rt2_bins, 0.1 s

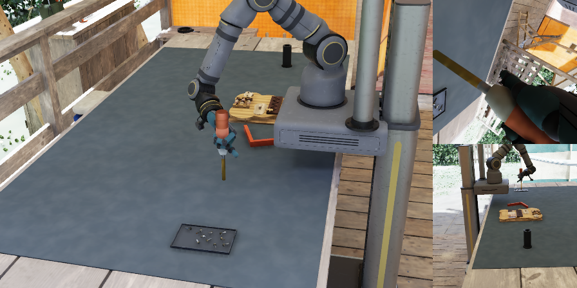R 298 335 169, 8 92 -38, -99 5 -11, 0, tips 57 79 66, 17 27 69, 4 20 58. Base. Camera -47 1532 831, 25 -85 -46, -97 -26 -4

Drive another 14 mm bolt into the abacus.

0 129 145 125 128 128 117 255 128 128 128 128 128 128 128 128 128 128 128 128
